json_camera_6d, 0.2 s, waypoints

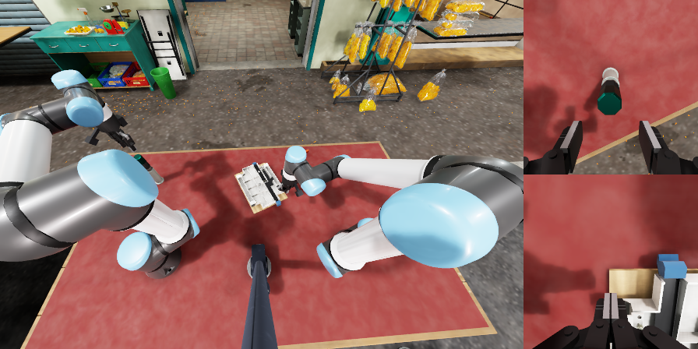R 130 78 899, 0 55 83, -89 37 -25, 0. L -586 -127 760, -1 57 82, -90 -36 24, 55. Camera 852, 0 -56 -83
{"right": {"position": [0.130, 0.078, 0.899], "rotation": [0.452, 0.744, -0.493, -0.892, 0.375, -0.252], "gripper": 0.000}, "left": {"position": [-0.586, -0.127, 0.760], "rotation": [-0.438, 0.737, -0.515, -0.899, -0.364, 0.243], "gripper": 0.055}}

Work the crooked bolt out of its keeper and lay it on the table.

{"right": {"position": [0.128, 0.075, 0.902], "rotation": [0.451, 0.744, -0.493, -0.892, 0.376, -0.250], "gripper": 0.000}, "left": {"position": [-0.586, -0.127, 0.760], "rotation": [-0.438, 0.736, -0.515, -0.899, -0.364, 0.244], "gripper": 0.055}}
